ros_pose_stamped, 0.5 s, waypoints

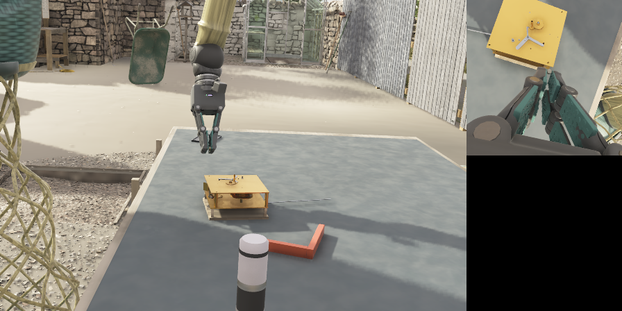R 437 -395 125, -29 -39 -88, -82 57 2, 6. Camera -398 -1291 428, 69 67 -26, 70 -71 5
pose: {position: {x: 0.4371, y: -0.3948, z: 0.1251}, orientation: {x: 0.449, y: -0.858, z: 0.106, w: 0.226}}
gripper: {position: 0.0061}

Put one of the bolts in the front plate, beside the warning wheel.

pose: {position: {x: 0.4261, y: -0.4067, z: 0.0897}, orientation: {x: 0.444, y: -0.856, z: 0.121, w: 0.236}}
gripper: {position: 0.0000}
